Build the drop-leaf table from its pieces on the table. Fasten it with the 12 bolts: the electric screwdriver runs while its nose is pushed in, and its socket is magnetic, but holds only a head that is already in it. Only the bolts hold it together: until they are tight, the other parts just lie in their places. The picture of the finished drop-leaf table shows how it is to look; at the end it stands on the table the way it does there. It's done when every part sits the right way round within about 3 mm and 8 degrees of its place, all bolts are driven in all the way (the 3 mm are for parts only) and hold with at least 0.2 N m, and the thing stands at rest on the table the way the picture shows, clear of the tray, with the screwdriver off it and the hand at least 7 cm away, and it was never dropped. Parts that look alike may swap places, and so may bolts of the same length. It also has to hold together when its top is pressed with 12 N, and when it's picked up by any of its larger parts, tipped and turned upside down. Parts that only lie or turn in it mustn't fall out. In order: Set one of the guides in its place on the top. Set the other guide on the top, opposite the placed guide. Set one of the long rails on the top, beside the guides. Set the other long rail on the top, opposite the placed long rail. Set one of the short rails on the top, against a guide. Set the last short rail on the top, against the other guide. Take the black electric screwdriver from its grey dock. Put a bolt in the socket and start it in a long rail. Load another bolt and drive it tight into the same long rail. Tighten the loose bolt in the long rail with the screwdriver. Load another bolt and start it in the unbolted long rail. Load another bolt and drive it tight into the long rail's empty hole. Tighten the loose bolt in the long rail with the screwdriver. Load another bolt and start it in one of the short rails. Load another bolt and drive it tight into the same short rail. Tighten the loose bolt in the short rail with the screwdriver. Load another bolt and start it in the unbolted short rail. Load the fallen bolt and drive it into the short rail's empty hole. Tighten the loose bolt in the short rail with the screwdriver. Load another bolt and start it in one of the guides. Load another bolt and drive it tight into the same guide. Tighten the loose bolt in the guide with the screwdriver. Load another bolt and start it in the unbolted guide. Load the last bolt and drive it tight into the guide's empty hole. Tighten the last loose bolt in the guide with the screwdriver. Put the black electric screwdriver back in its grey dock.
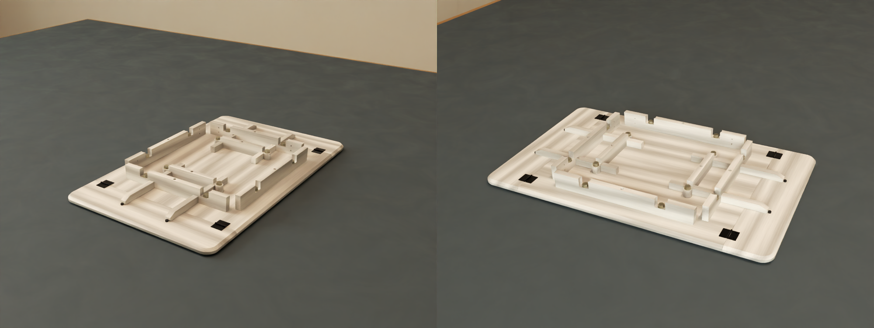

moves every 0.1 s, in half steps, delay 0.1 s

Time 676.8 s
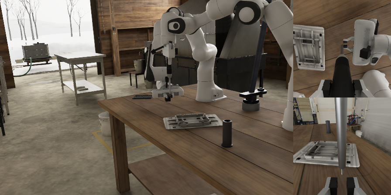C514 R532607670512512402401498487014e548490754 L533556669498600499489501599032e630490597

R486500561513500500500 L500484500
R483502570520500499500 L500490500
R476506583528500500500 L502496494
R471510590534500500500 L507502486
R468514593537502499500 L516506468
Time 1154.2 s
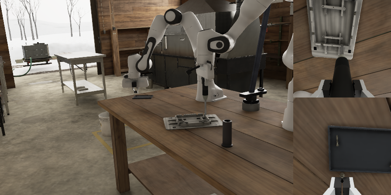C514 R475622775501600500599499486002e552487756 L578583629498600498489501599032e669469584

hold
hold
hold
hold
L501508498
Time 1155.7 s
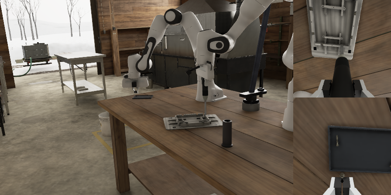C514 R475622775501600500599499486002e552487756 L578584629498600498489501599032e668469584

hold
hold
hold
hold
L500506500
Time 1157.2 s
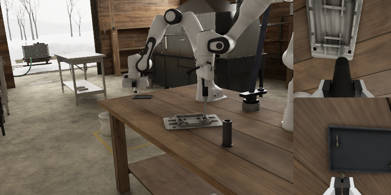C514 R475622775501600500599499486002e552487756 L578584629498600498489501599032e668469584

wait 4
L502504501
L502500501
L502496501
L500498500
hold
hold
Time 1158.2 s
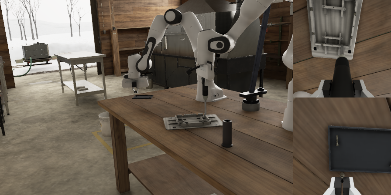C514 R475622775501600500599499486002e552487756 L578584629498600498489501599032e669469584

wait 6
L500500500500498500500
L500500500500496500500
L500498500500496500500
L500496500500496500500
L497492501500496500500
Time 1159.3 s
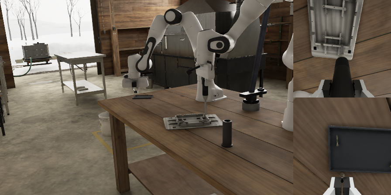C514 R475622775501600500599499486002e552487756 L578584629498600498487501599032e669469584

L497488501500496500500
L499486502
L500488500
L501490498
L500490500
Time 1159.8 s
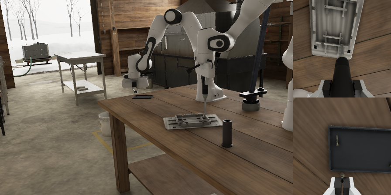C514 R475622775501600500599499486002e552487756 L578582629498600498484501599032e670469584

L500494500
hold
hold
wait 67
R503500497500502500500
R509498488496510499500 L499492502
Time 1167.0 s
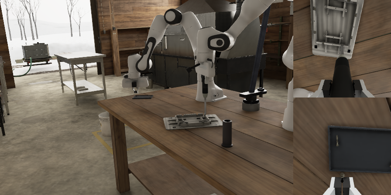C514 R475622775501600500599499486002e552487756 L578580629498600498484501599032e671469584

R513494475490520498500 L497486503
R526492454481538495500 L487476512
R537490435474554490500 L475470521
R546486417468564484500 L459464536500502500500
R551484408465570479500 L444460548
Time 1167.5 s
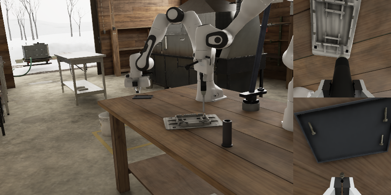C514 R480621765502599487591492460002e555484755 L575576631498600498484502599032e670469584

R552482404464572472500 L437460556
R552482404463572467500 L432460558502502501500
R552480406463570461500 L432462558
R552480406465566457500 L432462558502504501500
R554482405466562453500 L434462559
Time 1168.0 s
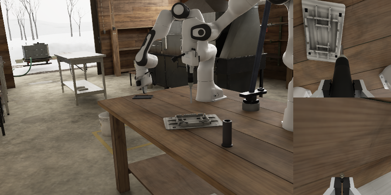C514 R494616740507588454541455421002e562479751 L558566645498600498486502599032e654473585

R554484405466560449500 L434462559
R554484407465556444500 L434462559501502503500
R556484408466552441500 L436464557
R556484408469548435500 L441472551502502501500
R554486405469544433500 L450484543502502501500
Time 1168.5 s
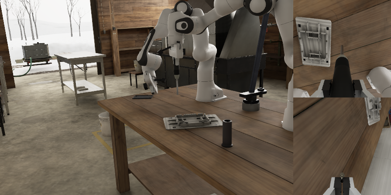C514 R509611715511565425469431435002e565477747 L541556661498600498488502599032e637483590

R554488405468540431500 L465498532
R556488408469536427500e474516514 L480506520
R555488409470530425500 L490510509
R555490409469524427500 L497508503
R550494412473518435500
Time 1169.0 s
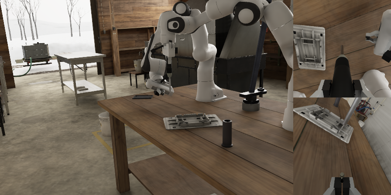C514 R523608690513535407412460473002e560480748 L532556668498600499489501599032e628491595

R542498420478512445500 L500500500
R530500430485508465500
R520504441492504480500
R510504461
R506502477499500497500
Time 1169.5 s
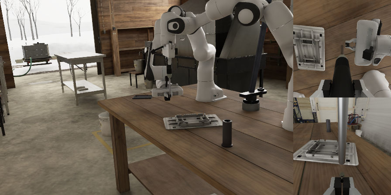C514 R532607670512513402401498487002e549487749 L532557668498600499489501599032e628491595

hold
hold
hold
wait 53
L503502499
L503506499
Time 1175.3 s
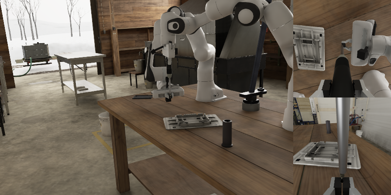C514 R533607667513512402401499487002e548488748 L532557668498600499489501599032e628491595

L501508498
hold
hold
hold
hold
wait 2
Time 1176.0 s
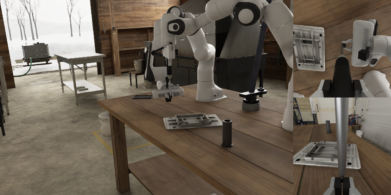C514 R533607667513512402401499487002e548488748 L533558668498600499489501599032e628491595

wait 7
L502504501
L502510501
L499514502
L500516500
L500516500
hold
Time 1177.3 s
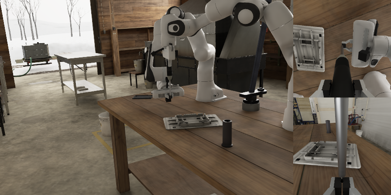C514 R533608667512513402401499487002e548488748 L533560668498600499489501599032e628491595

hold
hold
L500498500
L500492500500502500500
L500494500
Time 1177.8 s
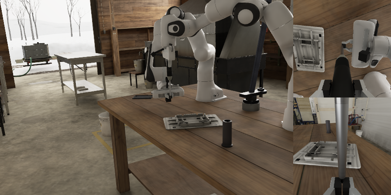C514 R533608667512512402401499487002e548488748 L532560668498600499489501599032e628491595

R500500500
hold
hold
L500496500
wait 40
R500502500500500500514
R500502500500500500512
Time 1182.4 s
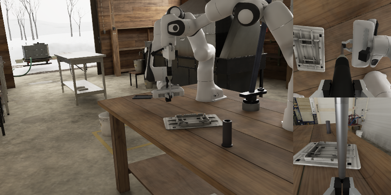C514 R533607667513512402401499487002e548488748 L532560668498600499489501599032e628491595

hold
hold
hold
hold
hold
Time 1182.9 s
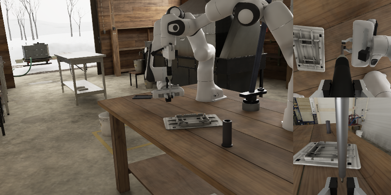C514 R533608667513512402401499487014e548488748 L532559668498600499490501599032e628491595

L500496500
L500494500
R497498508 L500486500
R496498516 L500478500
R493498530502500501500 L499472502
R490498543504500500503 L502474501
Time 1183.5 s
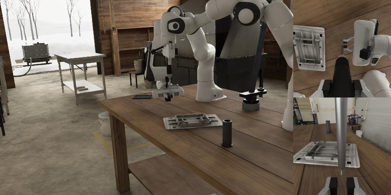C514 R533607670513512402401499487014e549488748 L532556668497600499490501599032e628490595

R483500558509500499500 L502482501
R474502569517502500500 L500488500
R465506577523502500495 L500496496
R457508582529502502500 L502500490
R454510585533504502500 L505506476
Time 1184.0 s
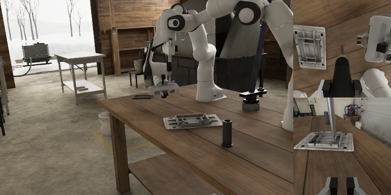C514 R526608687511526404401501488012e556482749 L533553668498600499490501599032e629490595

R452510589535504502500 L509510459
R452510589535504502500 L512514438
R452512589535504502500 L515520420
R453512587537506503500 L518522411
R453510587537506503500 L519524409
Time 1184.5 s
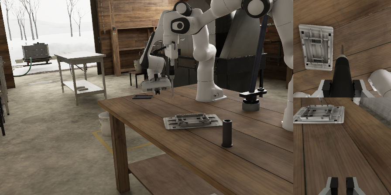C514 R514611711507555417400502493012e564477747 L536557653497600499490501599032e635484589

R453508587535506502500 L518524411
R451510591535506502500e503500510 L518524411500498500500
R450512590537506503500 L518522411
R450510590537508505500 L519524409
R452510589537508505500 L518526411
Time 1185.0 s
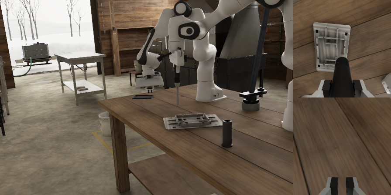C514 R501614735502579438400501499012e565477749 L541564629497600500489500599032e646476582

R453510592537508505500 L519524415
R451510591537508505500 L516526429497500501500
R451508593536508507500 L513530443
R451510593536508507500 L509534465
R451510591534508506500 L505532481500500500500
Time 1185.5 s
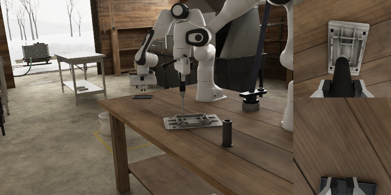C514 R489616759494594466400496506012e562479751 L545572610496600499489501599032e652473579

R452510589534508506500 L503526492
R453510587536508507500 L501516498
R457514576531508507500 L500508500
R464522561525506507500
R476530542518504504500e467528509
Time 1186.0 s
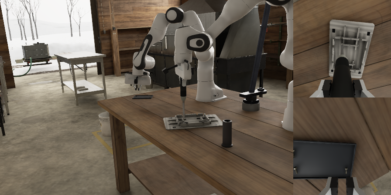C514 R477619782488599494401489511012e554484752 L545578608496600499489501599032e650474578

R487534523512502502500
R494530511
R497524501
hold
R499504497
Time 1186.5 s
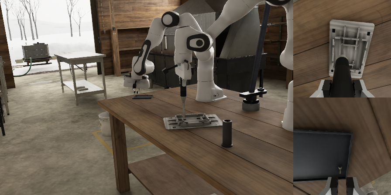C514 R474626787487599501402487512012e547490754 L545578608496600499489501599032e650474578

hold
hold
hold
hold
hold
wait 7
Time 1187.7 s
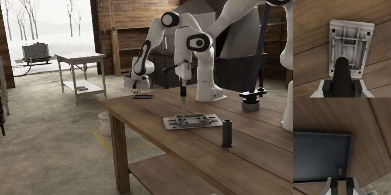C514 R474626786487599501402487512012e547491754 L545578608496600499489501599032e650474578

hold
hold
hold
hold
hold
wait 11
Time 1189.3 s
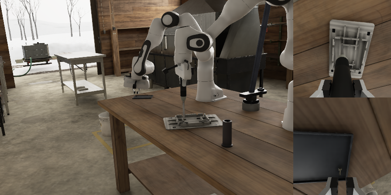C514 R474626786487599501402487512012e547491754 L545578608496600499489501599032e650474578

hold
hold
hold
hold
hold
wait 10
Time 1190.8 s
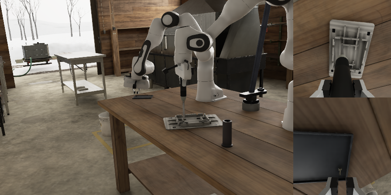C514 R474626786487599501402487512012e547491754 L545578608496600499489501599032e650474578

hold
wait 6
L500500500
L500506500
L498508499
hold
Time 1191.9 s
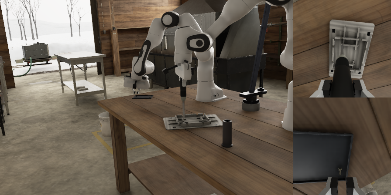C514 R474626786487599501402487512012e547491754 L545578608496600499489501599032e650474578

L500498500
hold
hold
hold
hold
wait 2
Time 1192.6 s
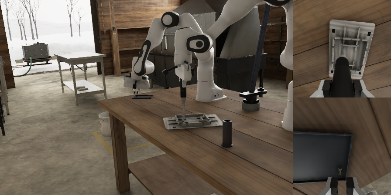C514 R474626786487599501402487512012e547491754 L545579608496600499489501599032e649474578

hold
hold
hold
hold
hold
hold
L499500497
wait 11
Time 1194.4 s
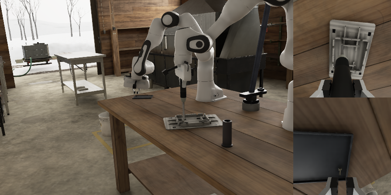C514 R474626786487599501402487512012e547491754 L545579608496600499489501599032e649474578

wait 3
L500502500
L500504500
L500506500
L500504500
L502506501
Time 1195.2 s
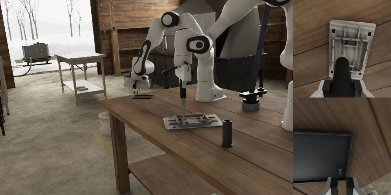C514 R474626786487599501402487512012e547491754 L545580608496600499489500599032e649475578

L501506503
hold
L500502500
L501502498
L501504498
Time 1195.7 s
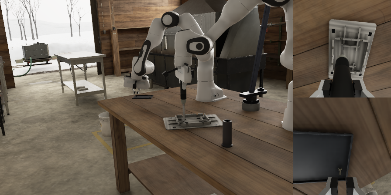C514 R474626786487599501402487512012e547491754 L545582608496600499489501599032e648475578

hold
hold
L500498500
hold
hold
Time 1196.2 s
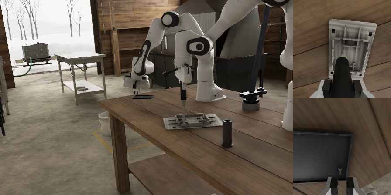C514 R474626786487599501402487512012e547491754 L545582608496600499489500599032e648475577

hold
hold
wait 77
R500504500 L500502500
R502510501 L502504501
R502516501 L502506501
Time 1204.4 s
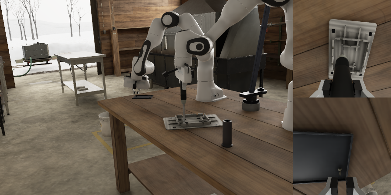C514 R474627786487599501402487512012e547491754 L545582608497600499489500599032e648475577

R502516501500502500500 L502508501
R500512500 L500508500
R499510502
R500508500
R502506501
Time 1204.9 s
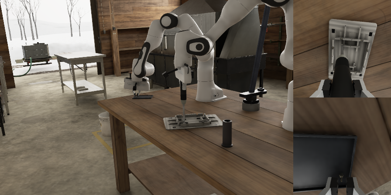C514 R475630787487599501402487512012e545493755 L545582608497600499489501599032e647475577

R500504500
L500508500
R500504500
hold
hold
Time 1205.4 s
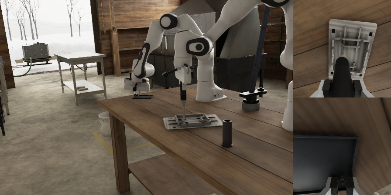C514 R475631787487599501402487512012e544494755 L545582608497600499489501599032e647475577

hold
L502502501
L502498501
L502498501
hold
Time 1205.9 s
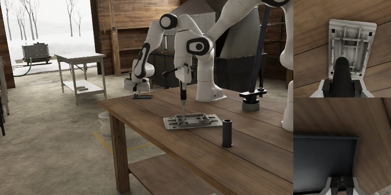C514 R475631787487599501402487512012e544494755 L545582608496600499489501599032e648475578

hold
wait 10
R500500500500500500497
hold
hold
R500500500500500500497
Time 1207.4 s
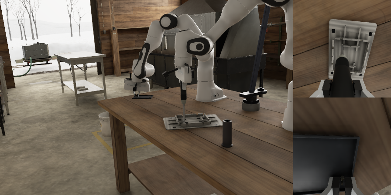C514 R475631787487599501402487512008e544494755 L545582608496600499489501599032e648475578

hold
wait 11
R501500498
R503498497
R508498496
R508498496
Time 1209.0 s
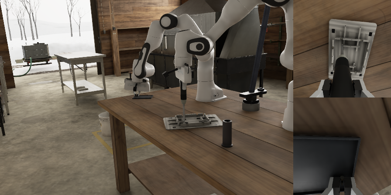C514 R475631786487599501402487512006e544494755 L545582608496600499489501599032e648475578

R508500496
R508500496
R508502496
hold
R501500498500500500506
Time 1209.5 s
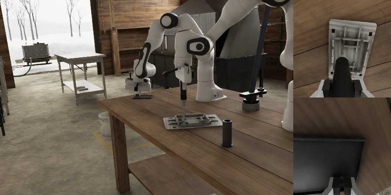C514 R477631785487599501402487512006e545493755 L545582608496600499489501599032e648475578

hold
hold
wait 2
R500498500
R500494500500500500497
R500490504500500496507
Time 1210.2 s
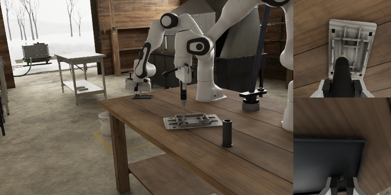C514 R477631785487599502402487512012e545493755 L545582608496600499489501599032e648475578

R501488509499500487500
R500490513498500482500
R500492511500500483500
R502496507500502489500 L500500500
R499498502500500496500
